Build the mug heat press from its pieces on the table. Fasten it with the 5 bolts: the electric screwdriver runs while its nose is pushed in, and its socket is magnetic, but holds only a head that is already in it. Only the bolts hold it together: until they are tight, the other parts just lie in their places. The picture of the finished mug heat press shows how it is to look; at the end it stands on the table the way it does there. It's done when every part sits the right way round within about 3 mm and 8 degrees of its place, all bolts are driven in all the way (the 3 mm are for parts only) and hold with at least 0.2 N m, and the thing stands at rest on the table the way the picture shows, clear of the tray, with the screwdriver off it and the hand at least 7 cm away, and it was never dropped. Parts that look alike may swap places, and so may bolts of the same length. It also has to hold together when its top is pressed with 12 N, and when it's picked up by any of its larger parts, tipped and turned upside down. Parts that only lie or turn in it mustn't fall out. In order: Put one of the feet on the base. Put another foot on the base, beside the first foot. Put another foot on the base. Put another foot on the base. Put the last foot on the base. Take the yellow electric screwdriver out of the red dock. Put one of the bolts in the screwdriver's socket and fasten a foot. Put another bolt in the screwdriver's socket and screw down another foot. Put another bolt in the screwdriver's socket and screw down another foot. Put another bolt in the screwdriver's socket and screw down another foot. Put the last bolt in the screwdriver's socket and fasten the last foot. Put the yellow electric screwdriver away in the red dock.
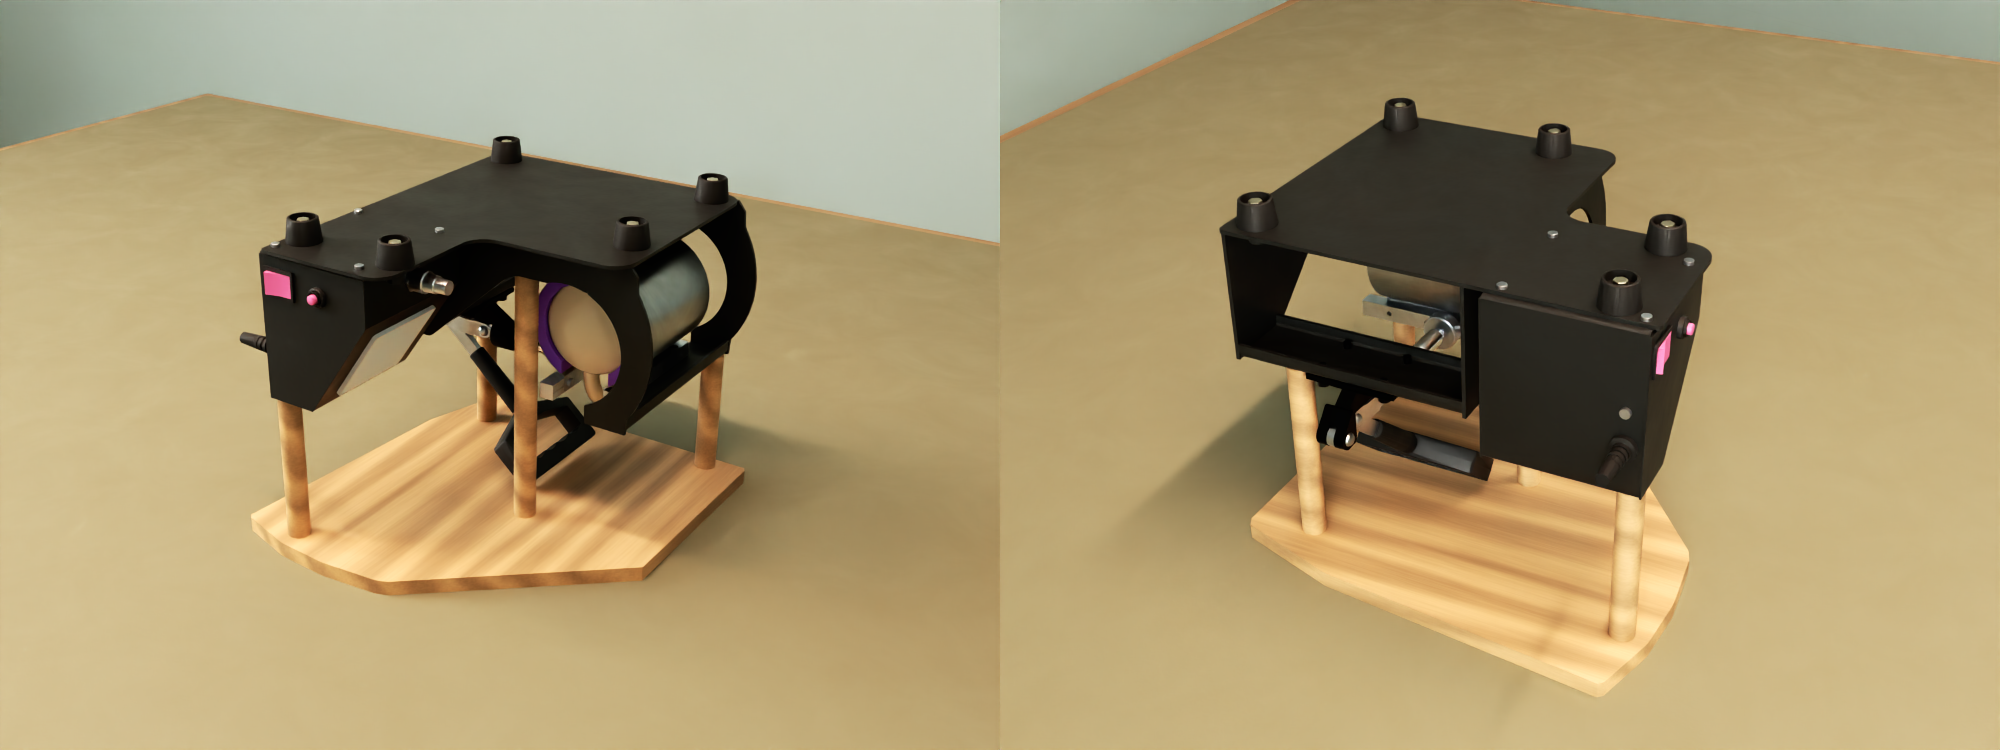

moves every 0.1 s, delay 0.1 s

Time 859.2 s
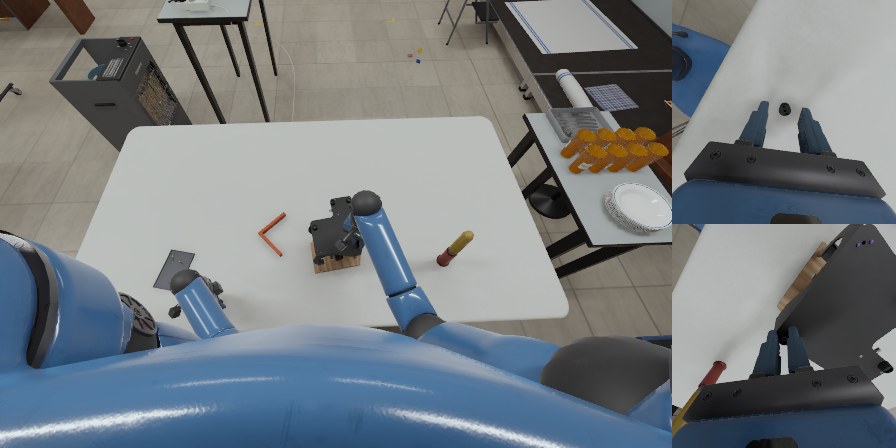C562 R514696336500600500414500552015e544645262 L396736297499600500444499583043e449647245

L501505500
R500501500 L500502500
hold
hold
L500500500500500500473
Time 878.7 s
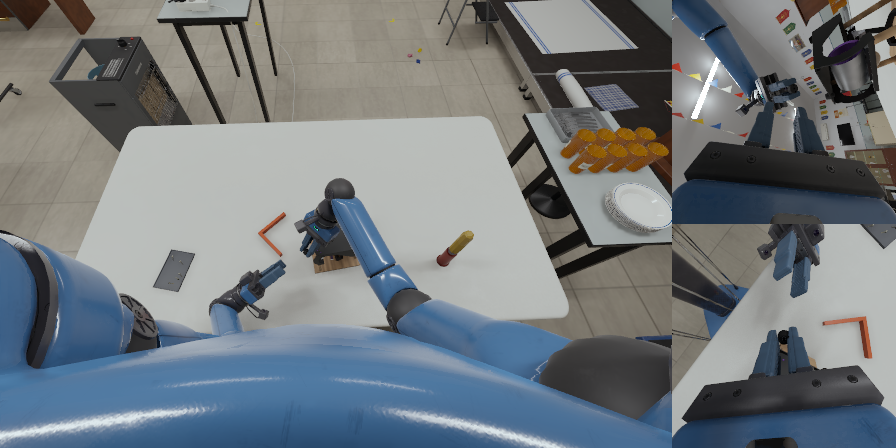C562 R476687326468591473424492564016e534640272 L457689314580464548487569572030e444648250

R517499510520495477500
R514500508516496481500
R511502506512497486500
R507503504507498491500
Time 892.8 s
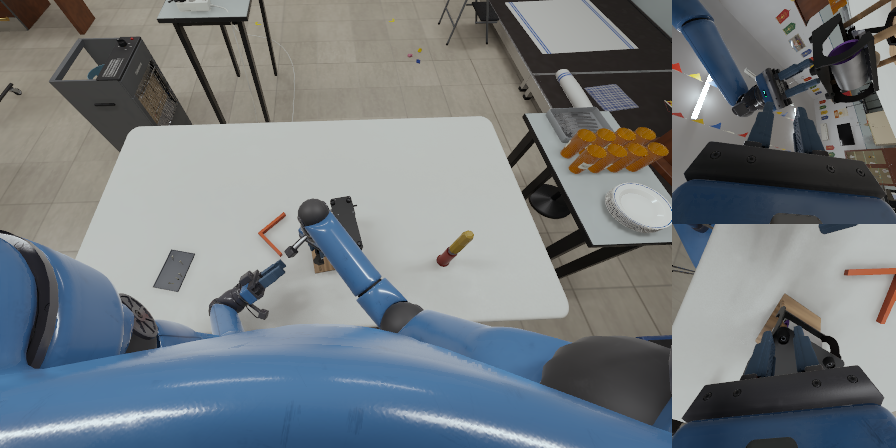C562 R483697330500600500418500557029e532641267 L457689314580464548487569572030e444648250

R500498499
R500495499
R500491500
R499488500
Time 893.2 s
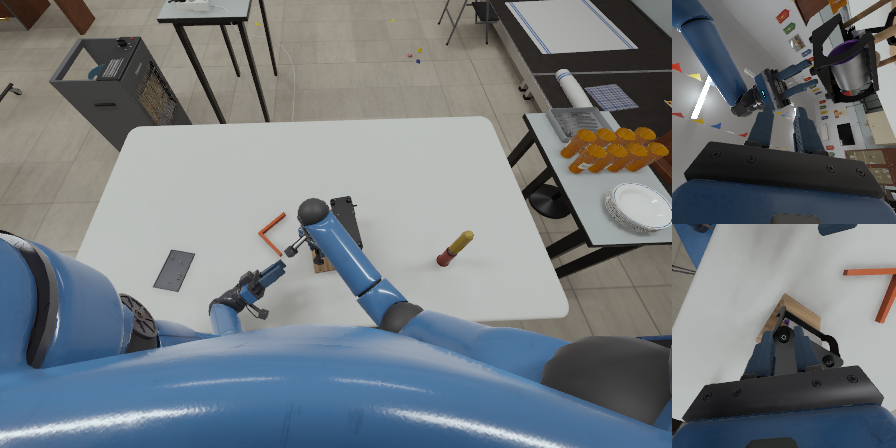C562 R483695330500600500418500557029e532641267 L457689315580464548487569572030e444648250

R499488500
R500490500
R500493500
R500497500
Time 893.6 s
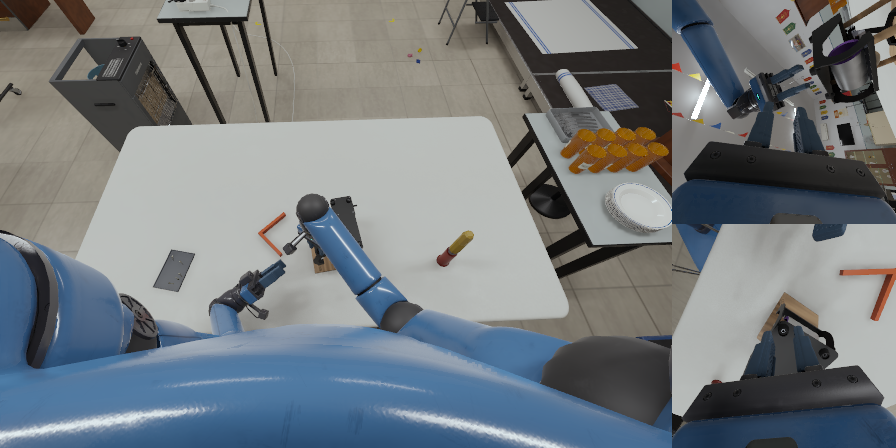C562 R483691330500600500418500557029e532641267 L457689314580464548487569572030e444648250

hold
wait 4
B500502499
B500509493
B501521486
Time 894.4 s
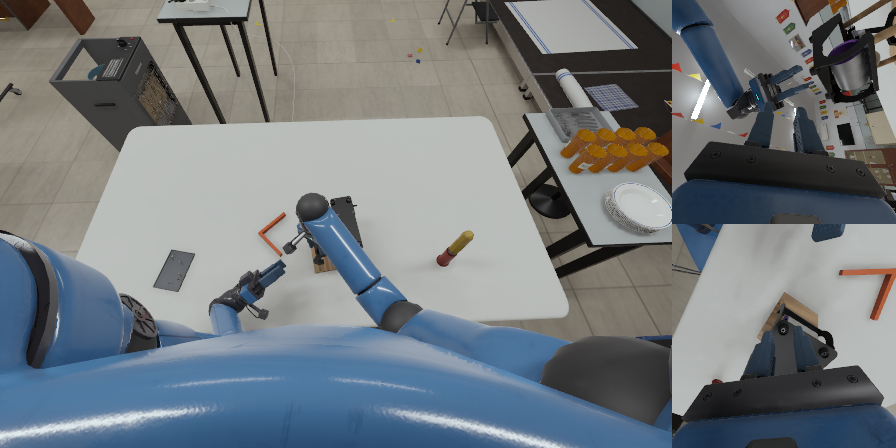C562 R482691330500600500418500557029e530641267 L457689315580465548487569572030e443648251

B501533479
B501540474
B501544471
B502543472
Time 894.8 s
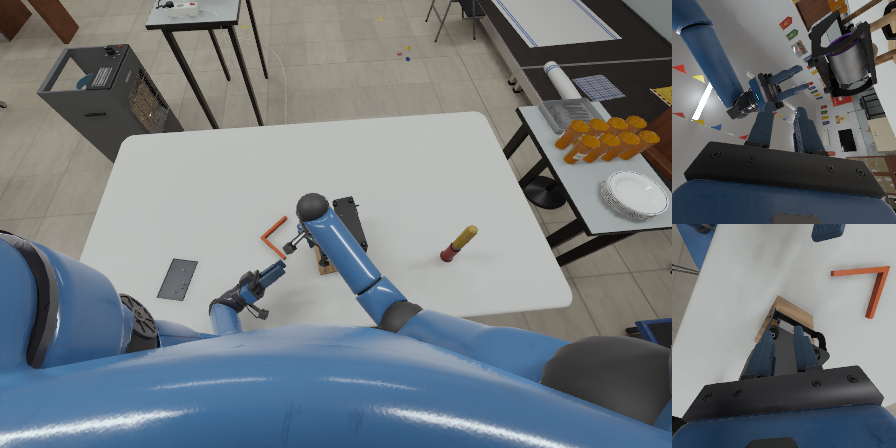C562 R482691330500600500418500557029e529641267 L457689315580464548487569572030e441648251

B502538475
B501528481
B500516488
hold
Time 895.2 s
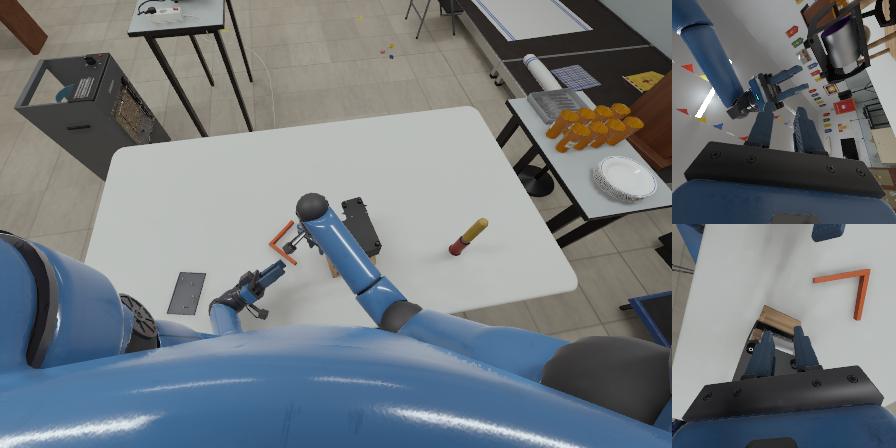C562 R483691330500600500418500557029e533641267 L458690314580464548488569572030e445648250

hold
hold
hold
hold
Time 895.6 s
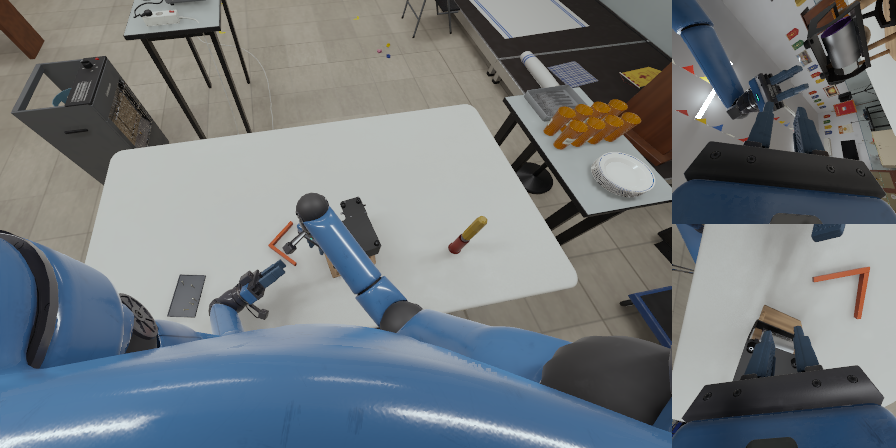C562 R482691330500600500418500557029e531641268 L457689315580465548487569572030e443648251

hold
hold
hold
hold
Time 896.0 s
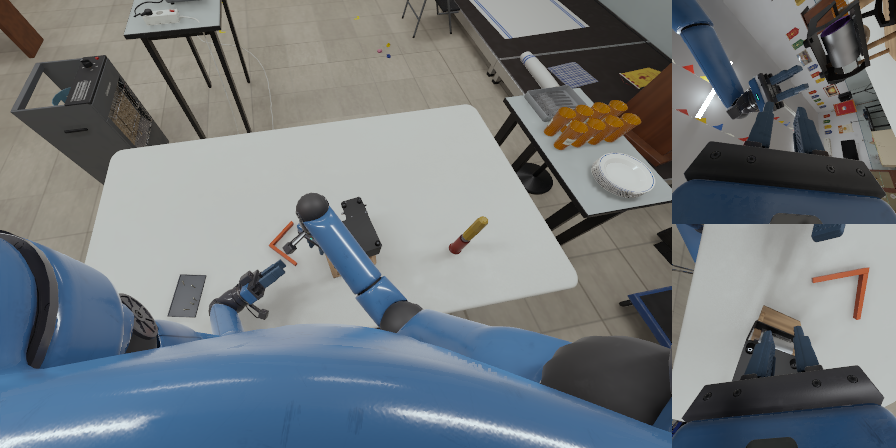C562 R483691330500600500418500557029e532641267 L458689314580464548488569572030e445648250

hold
hold
hold
hold
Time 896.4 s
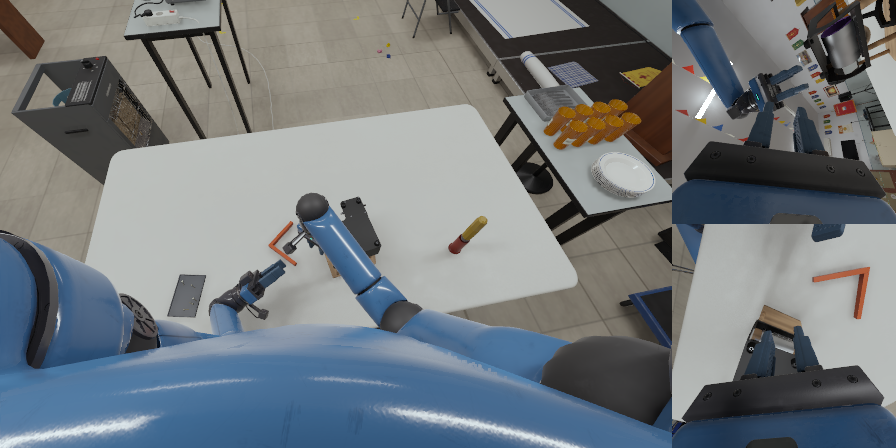C562 R482691330500600500418500557029e531641267 L457689315580464548487569572030e444648250

hold
hold
hold
hold
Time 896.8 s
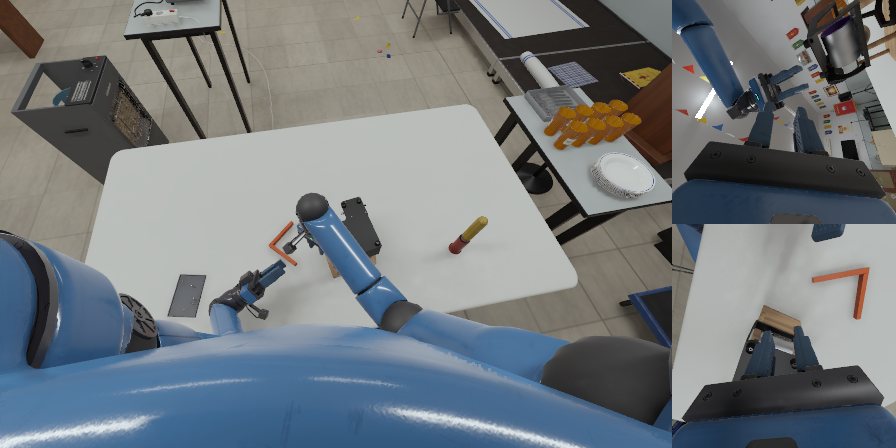C562 R483691330500600500418500557029e532641267 L457689314580464548487569572030e444648250

hold
hold
hold
hold
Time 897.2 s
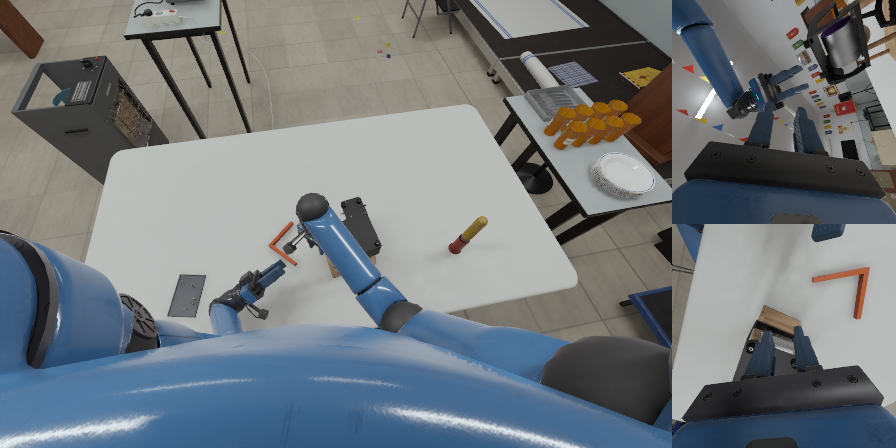C562 R483691330500600500418500557029e532641267 L457689314580464548487569572030e444648250

hold
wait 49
R502499500 L499501500500500501503
R507498500 L496503501501500504500
R514496500500499499503 L491507502503500509497
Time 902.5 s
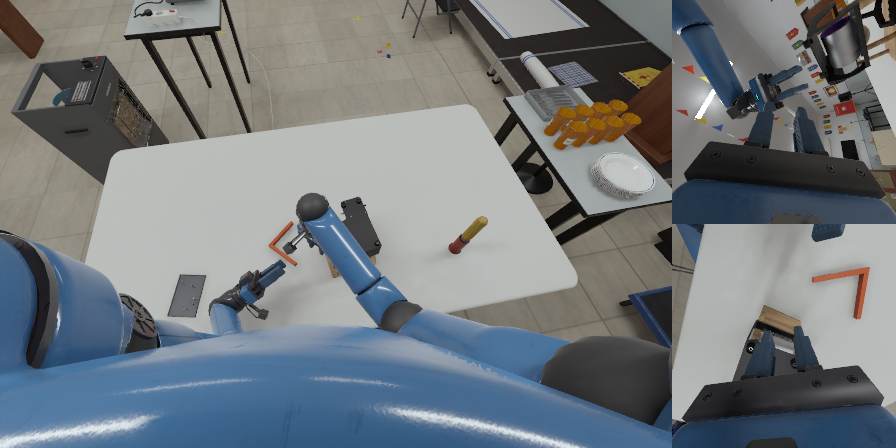C562 R483691330500600500418500557029e532642267 L457690314581465548487568572030e443648251

R523493501500498498500 L485512503504501515500
R533492501499498498506 L479516503506502520493
R542491501499497497500 L472520503508504525500
R547490502500497497504 L466523503509506529497
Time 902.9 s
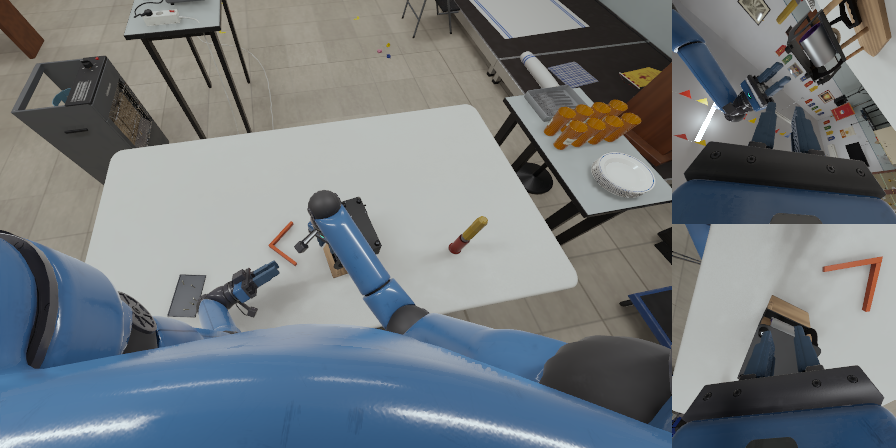C562 R495688331502600499416502555035e538643264 L449696315588483544472557577024e438647255

R548491502501497498500 L463524502509508531500
R549492501502497498504 L461524500509510532497
R550492500503497498500 L459523499509512532500
R550493500504498498504 L458522498509513531497
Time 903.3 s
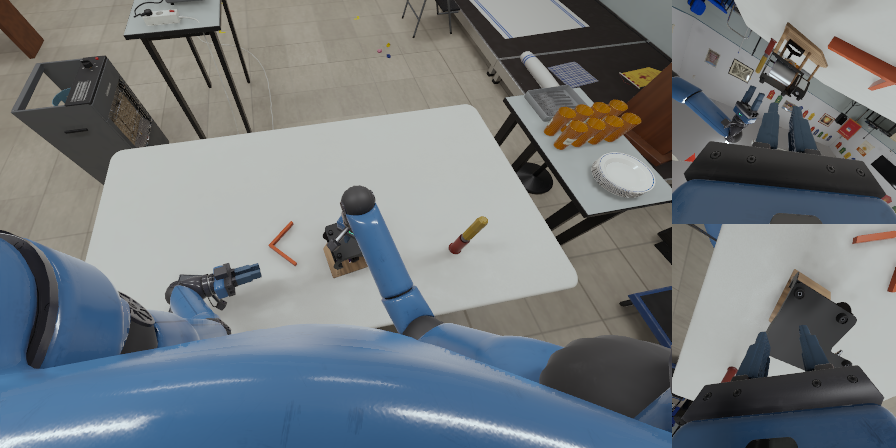C562 R516684331505600502414503551043e545646258 L432706315592521532462530588018e429645261

R550494501504498498500 L457521497508514531500
R550496502505498498503 L455520497507515531500
R551497502505498498500 L454519496506517531500
R551497503505498498504 L454518495505518530497
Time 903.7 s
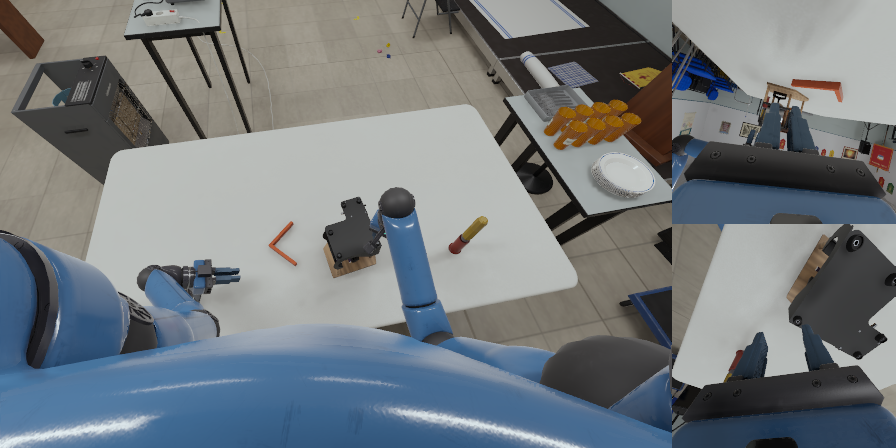C562 R538681332506599508412502548050e550647252 L412715314579559518475505597015e424644264

R552496503506498497500 L453516495504518530507
R552496504507497497503 L452514495504518529500
R551496505507497497500 L451512496503519529500
R551497505507498496500 L454512497502519527500
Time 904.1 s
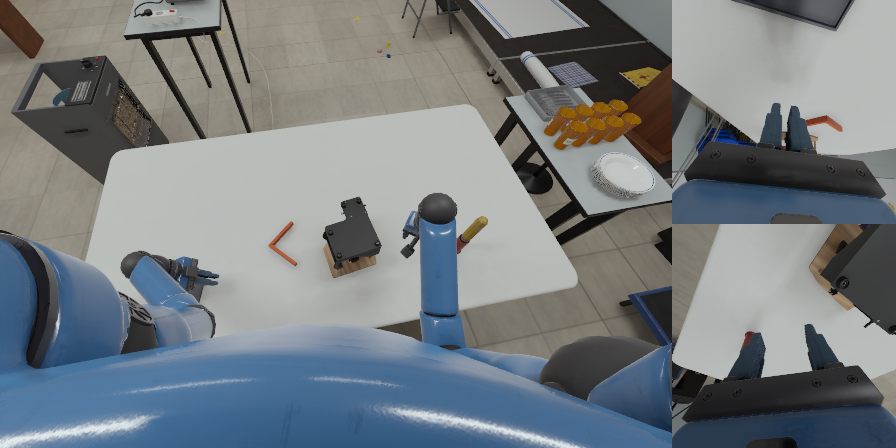C562 R561680334508598518410500545057e553647247 L391722311549587504503494600012e423643266

R552499505507498496500 L460512497501517524500
R551501507507496496500 L468512497501514520500
R550502510508495496500 L476511498501511515500
R549504512508495496504 L485509499500507509500
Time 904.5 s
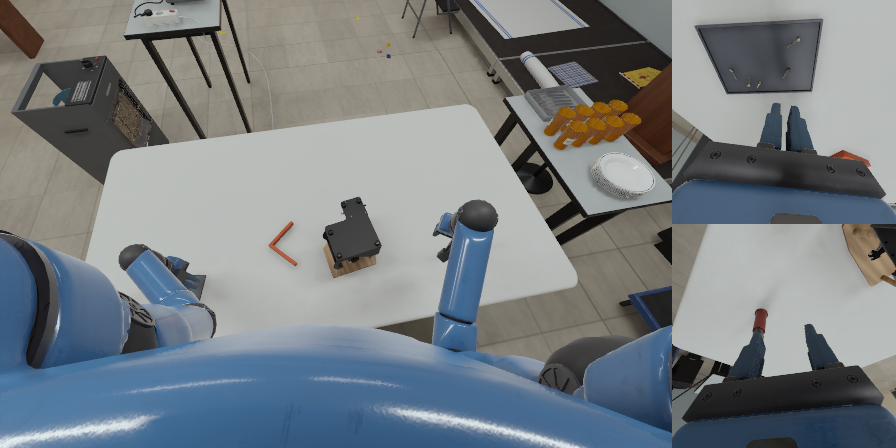C562 R583680337512595528408500540057e554647247 L374727309518598496529498596012e423643266

R547506516508495496500 L493507499500503505500
R542507518508494497500 L498504500
R534506516506494497500 L500502500
R526504513505495498504
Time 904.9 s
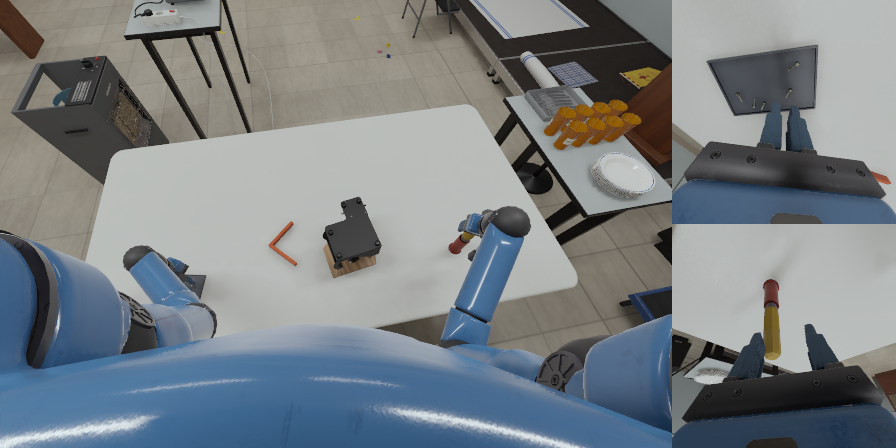C562 R602682343513591540405499532059e558647252 L371729309512599496533500594012e423643266

R517503509504497498497
R509501505502498499500
hold
hold
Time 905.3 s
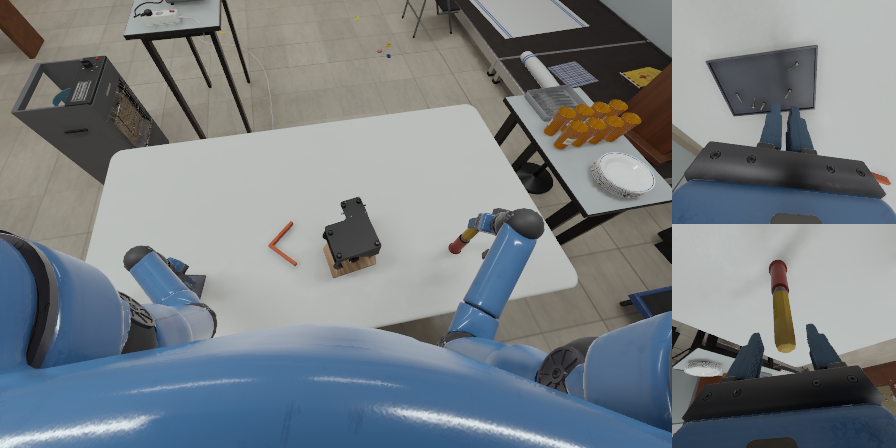C562 R609683347512589544404500527058e560646254 L371729309512599496533500594012e423643266

hold
hold
hold
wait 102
R501501501 L500500500500501500503
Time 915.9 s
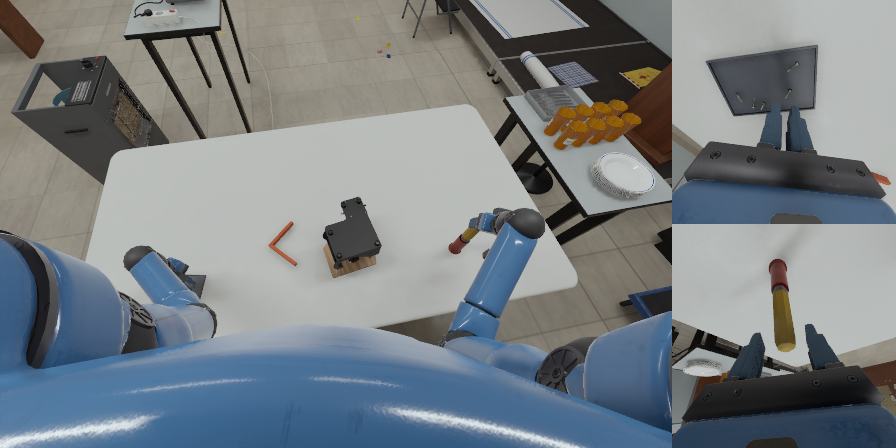C562 R609683347512589544404500527058e560646254 L371729309512599496533500594012e423643266

R501503502 L500502500500502501500
R501506504 L501506500501502502500
R502510507 L502510501501503503500
R503515509500500500497 L502513501501504503494
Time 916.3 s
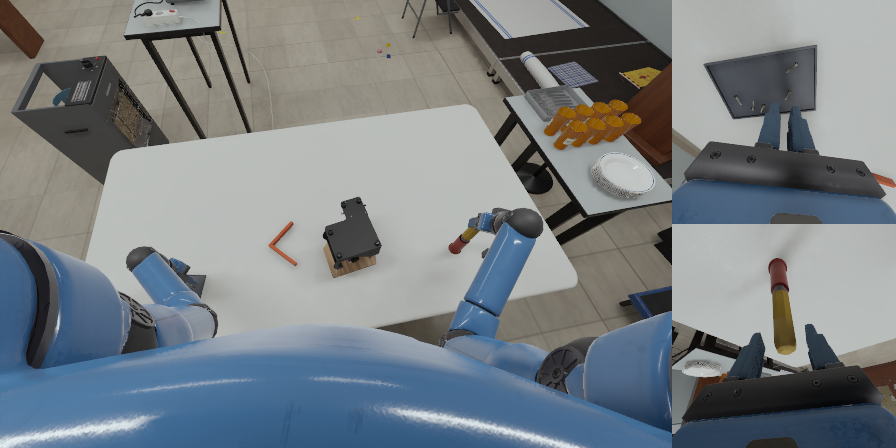C562 R609686349512589544404500527058e561646255 L372732309509600496536500593015e424644266

R504518510 L501513501502503503500
R504520511500500500490 L500512501502502503500
R504520511501500500496 L500510501501502502500
R503518510 L499507500
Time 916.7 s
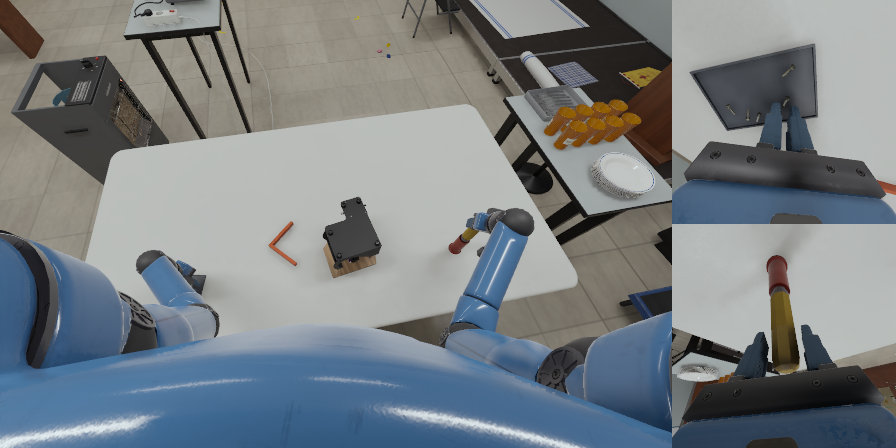C562 R611695353512589544404500527048e563645259 L372737310505600498540500592009e424644266

R502515508 L499505500
R502511506500500499495 L499503499
R502507504
R500504502
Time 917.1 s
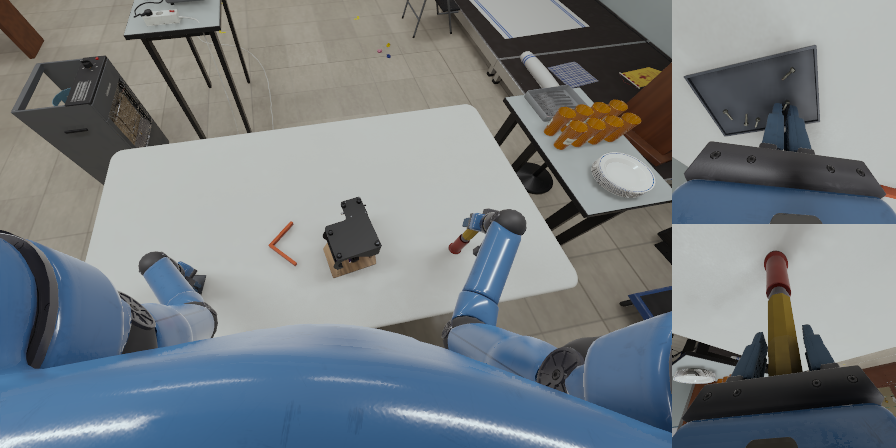C562 R612700356513589544404500527051e564645261 L372739310505600498540500591009e424643267

R500501500500500500505 L500500500
hold
hold
R500500500500500500460 L500500500500500500491
R500500500500500500460
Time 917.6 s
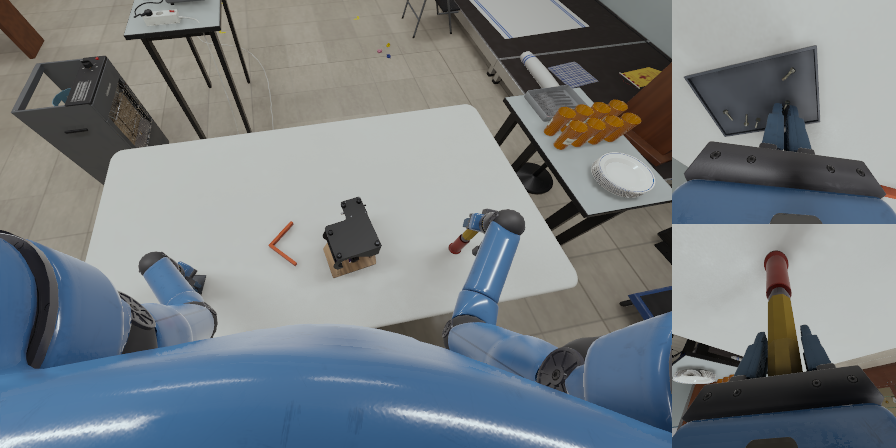C562 R612701356513589544404500527039e564644261 L371739310505600498540500591009e423643267

R500500500500500500490
R501500500500500500490
R501500500500500500490
hold
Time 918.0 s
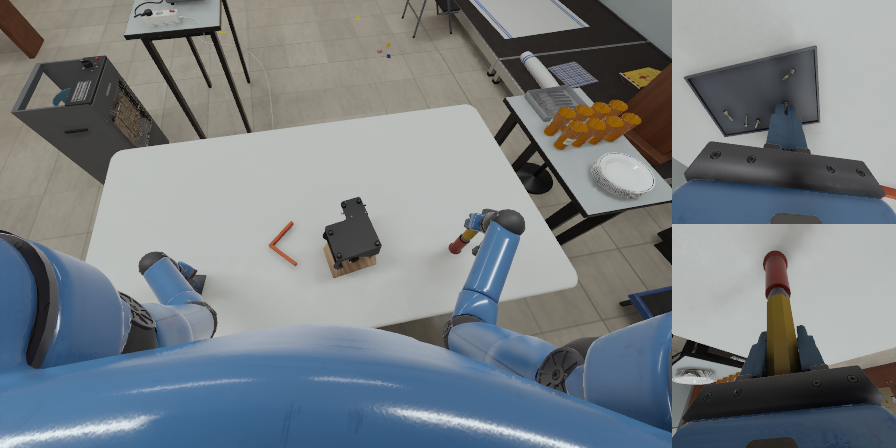C562 R612701356512589544404500527036e564644262 L372739310505600498540500591002e423643267

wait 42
R500499500
R500497500 L500497500
R500493499 L501493500
R500486499 L502489500499498499500
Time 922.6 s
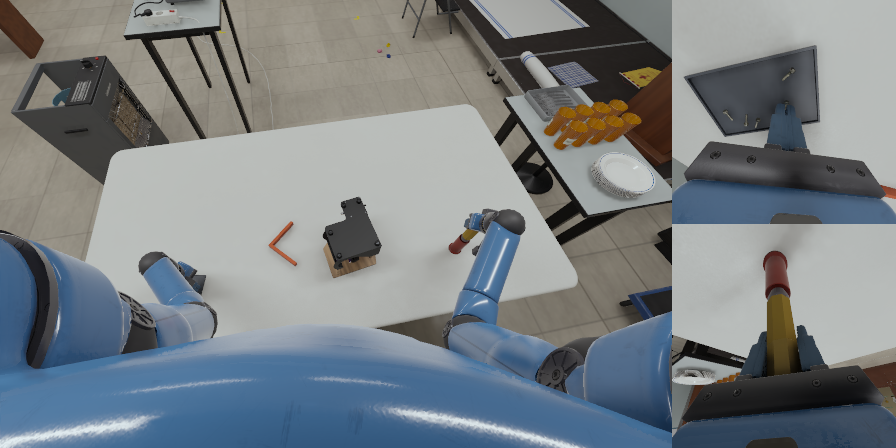C562 R611700356512589544404500527036e564645261 L371738310505600498540500591001e424644266

R500478499 L504486501499495498500
R500471499 L508484502498491496500
R500467499 L514483503497486493500
R499465500 L521486505495479491500
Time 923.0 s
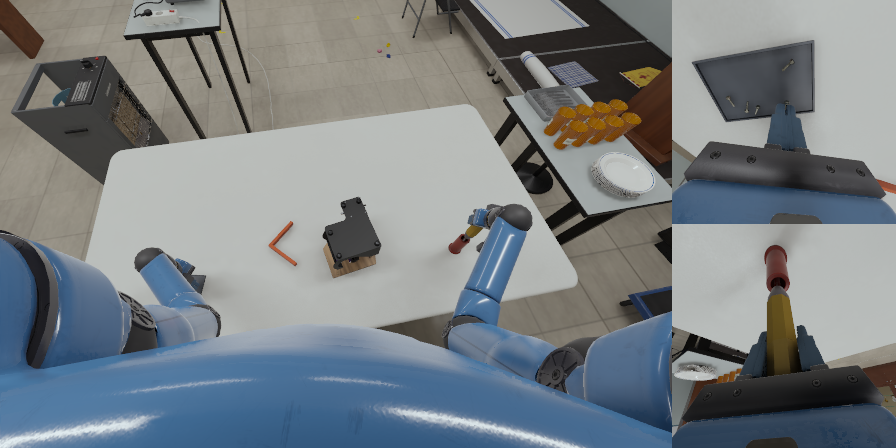C562 R612690356513589544404500527036e564645261 L374732310510599496530501595001e426644265

R498463501 L527491507493474489500
R494465501 L530493509492471488500
R488467502499498500500 L531494509492470487500
R480471502499497499500 L531495509491470487500
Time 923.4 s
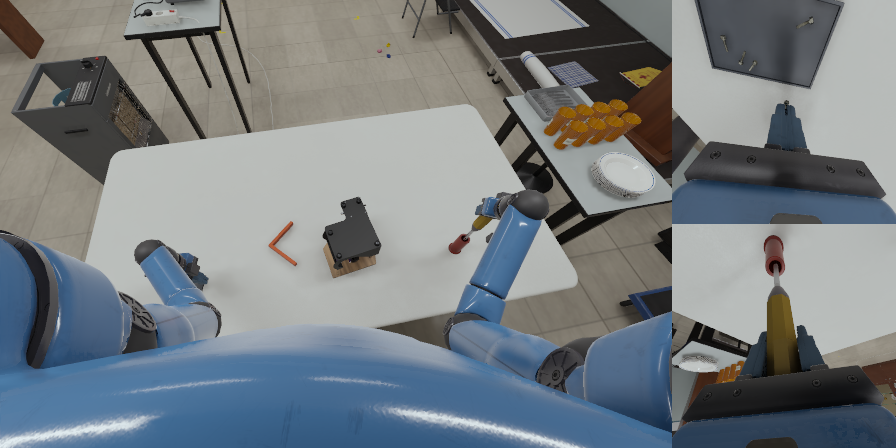C562 R610676356512589544404500527036e564644263 L386728314528596494491508599001e425644267

R472476501499496499500 L531494508490470486500
R462482500499494499500 L531493508488470486500
R455485499499492499500 L531493508488470486500
R451487498499492499500 L531493509487471486500
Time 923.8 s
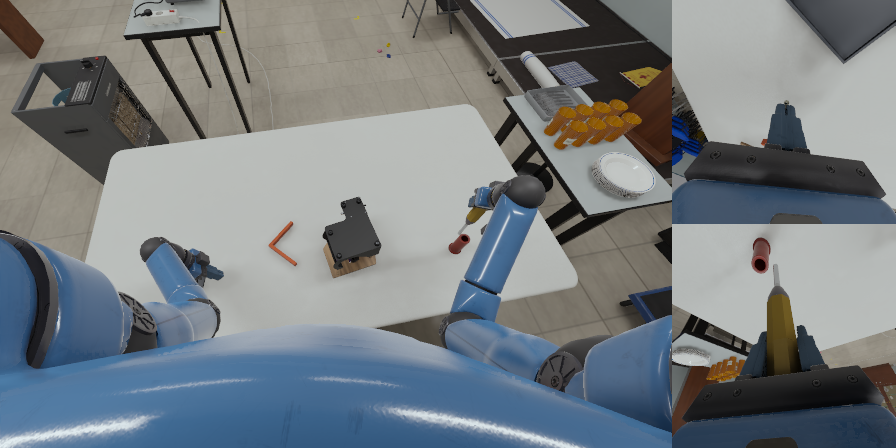C562 R596666356511589543402502520036e560645262 L400725318549587498452529583001e425643269

R450489498499492499500 L531492510487471486500
R450488499499491499500 L530492510486472486500
R449487500499491499500 L530493510486472485500
R449487500499491500500 L530493510485472484500
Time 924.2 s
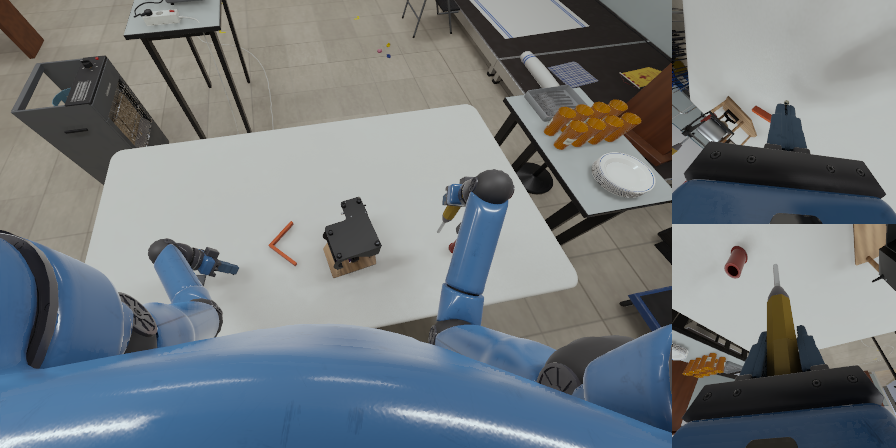C562 R574661356507590543400505507036e556645261 L414722323566575507432555548001e426644268

R449488499499491500500 L530493511485473484500
R450488499500491500500 L528492512485474483500
R451488499500491500500 L527492511484474483500
R451489499500492500500 L526493510484475483500
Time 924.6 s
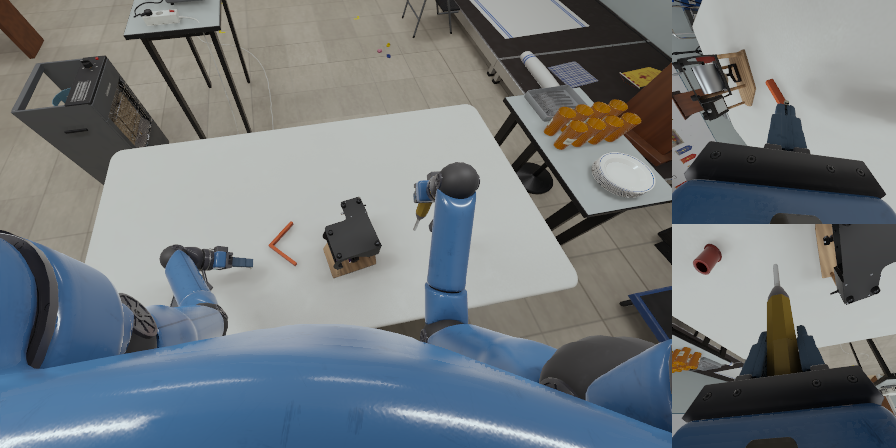C562 R552656355502590543400505494036e551645262 L427719328577560521438578504001e430645265

R451490498501492500500 L525493510484476482500
R451490498501491500500 L524493509484476481500
R450490498500491501500 L523492509483477481500
R450491497500492501500 L523493510483478481500
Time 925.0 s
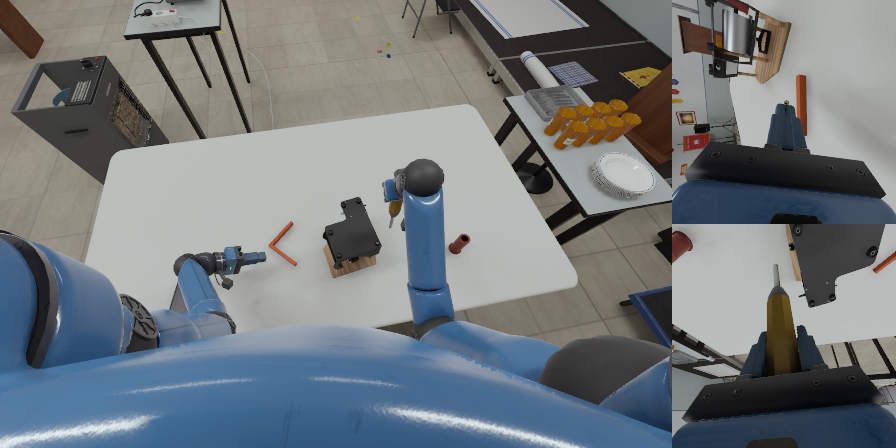C562 R531652354497590544402506482036e546644264 L438716333581545537467588465001e435646260

R451493496500492501500 L524493511483478480500
R451494497501492501500 L523493510483478479500
R451495497501492502500 L522492509483479479500
R450497497500492502500 L521492508483479478500
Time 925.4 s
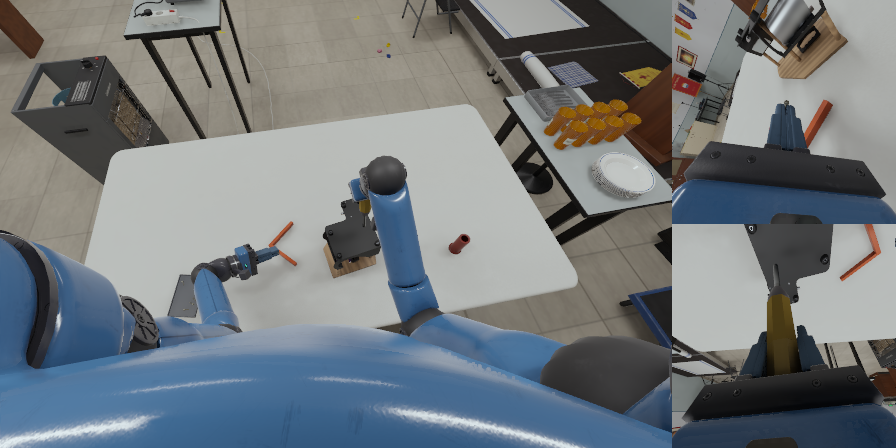C562 R509650353491589544405505470036e540643267 L448713338578532554510579439001e442647253

R450500497500493502500 L520492506483480478500
R450502496500493502500 L519492505482481477500
R450503494500493502500 L518492505482481477500
R452506494500493502500 L517492504483481477500
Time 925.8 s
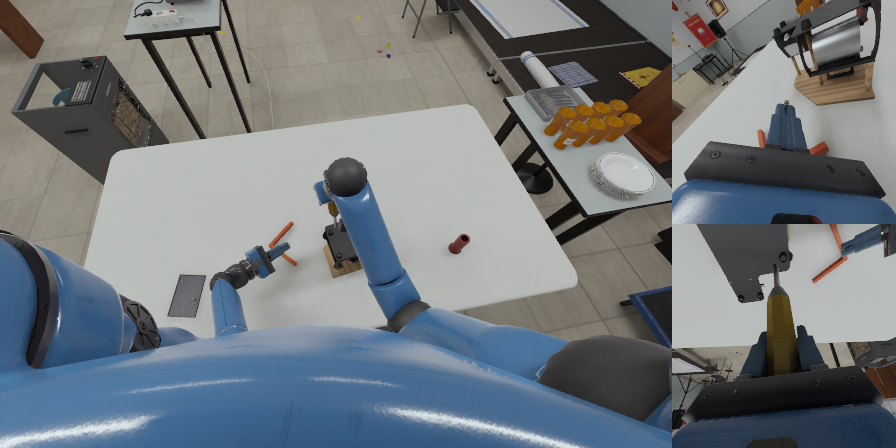C562 R487651351484589542408502460036e533641270 L457710341569523569553549431001e448647244

R454509494500494502500 L515493502483482477500
R461508495500495502500 L513494500485485480500
R469507496499496501500 L511495500488487484500
R478505498499497501500 L508496500492491489500
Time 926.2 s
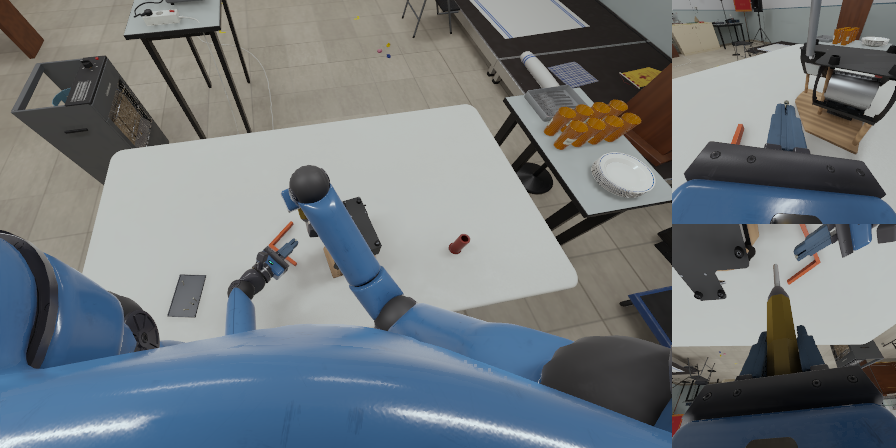C562 R468655349478589541412500452036e527639271 L463707342556520580580512441001e449646234

R486502499500498501500 L505497500495495493500
R493500499 L502498500497497496500
R498499499 L501499500499499499500
hold
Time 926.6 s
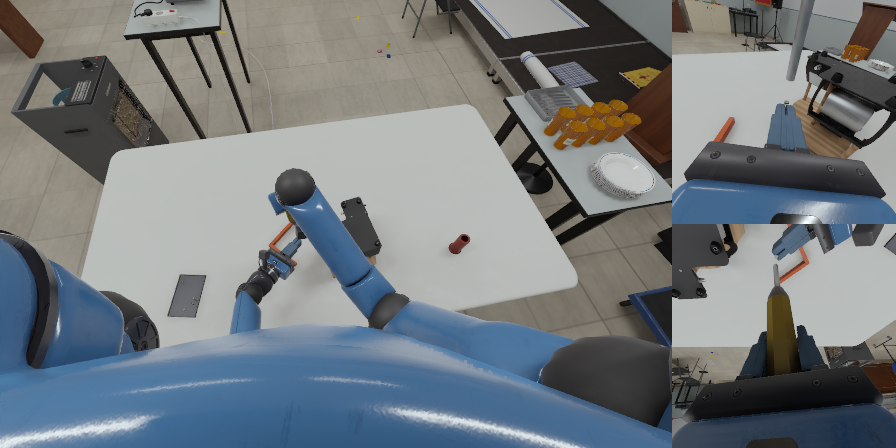C562 R462656348477589540413499450036e525638271 L465706342552521583585500447001e449646232

hold
hold
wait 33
L500498500
L500495500
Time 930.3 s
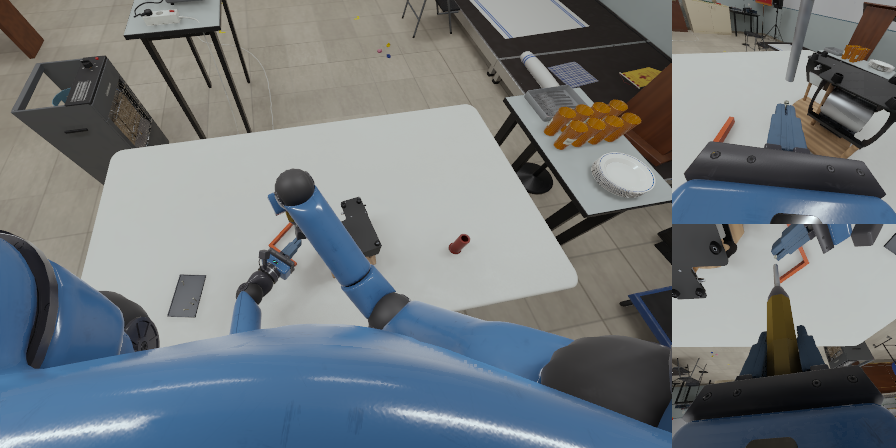C562 R463656348477589540413499450036e525638271 L465706342552521583585500447001e449646232

L500493501
L500491501
L500490501
L500490501
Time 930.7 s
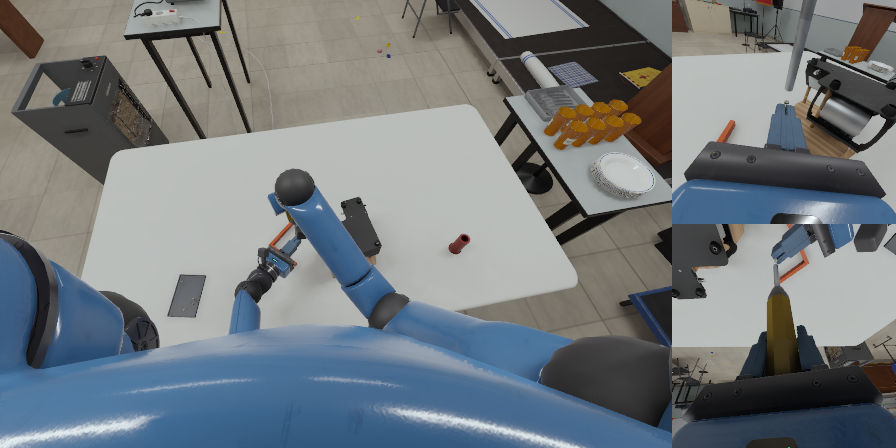C562 R463656348477589540413499450036e525638271 L465702343552521583585500447001e449645230

L501491501
L501493501
L500495501
L500497500500501500500
